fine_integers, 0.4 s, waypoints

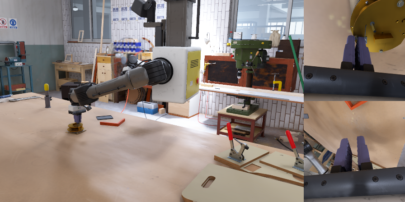R 489 -324 265, -7 60 -80, -34 -77 -54, 14. L 630 68 60, 0 0 -100, 30 95 0, 5. Base. Camera -440 1363 557, 39 -90 -22, -92 -40 1
48928,-32363,26526,-24808,4102,2356,1352,63008,6752,6001,-4774,-31024,7,455,0,0,0

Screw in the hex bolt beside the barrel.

48925,-32360,26560,-24808,4103,2356,1352,62461,6096,5997,-13269,-28530,-46,578,0,0,0
